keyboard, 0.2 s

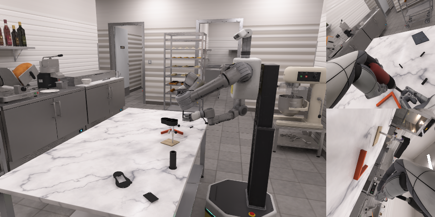R 171 559 1841, -83 25 50, -53 -6 -85, 0, tips 19 46 123, 20 57 123, 7 48 69, -11 46 61. L 166 393 1837, -2 100 4, 56 4 -83, 26, tips 15 -30 134, 27 -75 136, 7 -70 135, -11 -68 131. Base. Camera 1424, 0 24 97, 100 0 0

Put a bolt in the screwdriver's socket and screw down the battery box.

R> thumb -1 0 -1 L> r5 x15
